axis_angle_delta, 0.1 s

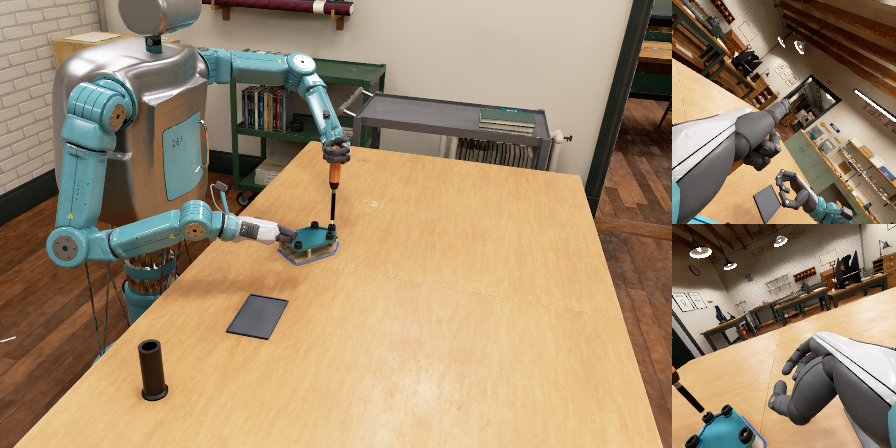R 471 -140 140, 35 83 -44, 93 -36 6, 4, tips 18 33 106, 18 61 108, 6 43 74. L 493 38 272, -43 -90 9, -90 43 -1, 0, tips 64 -96 80, 22 -37 61, 4 -35 57. Base. Camera 862 -1297 783, -21 87 -45, 97 25 4

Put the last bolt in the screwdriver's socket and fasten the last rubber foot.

right position: 0.0 0.0 0.0; gripper: 0.5; thumb: 0.0 0.0 0.0; index: 0.0 -0.1 0.0; middle: -0.1 0.0 0.0
left position: 0.0 0.1 -0.4; rotation: 0.86 -0.51 0.03 0.2; thumb: 0.0 0.0 0.0; index: 0.0 -0.3 -0.2; middle: 0.1 -0.4 -0.3
